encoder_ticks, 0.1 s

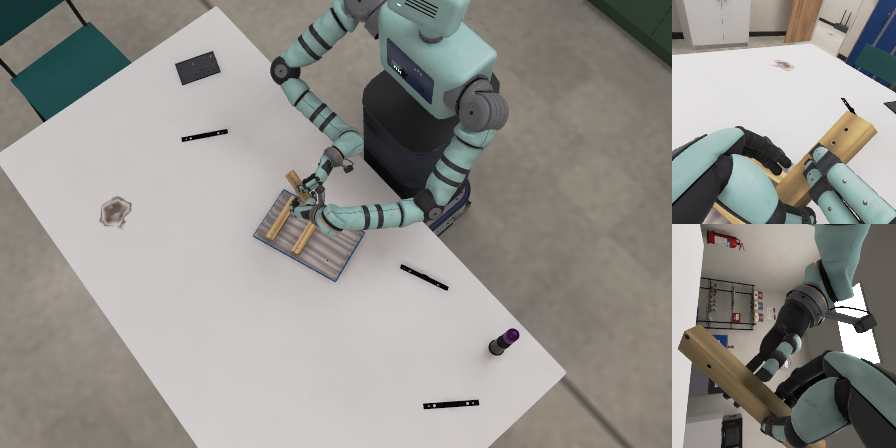R joints 63 26 -93 106 4 -115 101, 491 -12 223, 85 -32 -41, 52 59 61, 10, tips 12 26 105, 18 48 105, 4 50 105. L joints 43 17 -19 79 94 -95 63, 501 13 201, -52 -61 -60, -85 37 37, 45, tips 13 -12 105, 18 -68 105, 3 -71 105. Torso joints 312. Base. Camera 829 668 1909, -19 -29 -94, -76 64 -5
2769,2344,994,3259,2091,738,3198,10,12,26,105,18,48,105,4,50,105,2538,2237,1830,2944,3119,962,2768,45,13,-12,105,18,-68,105,3,-71,105,312,0,0,2048

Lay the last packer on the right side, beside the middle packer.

2769,2344,994,3258,2091,738,3198,0,15,38,101,17,40,101,4,46,104,2535,2234,1827,2946,3114,966,2768,36,13,-18,104,18,-65,105,3,-67,105,312,0,0,2048
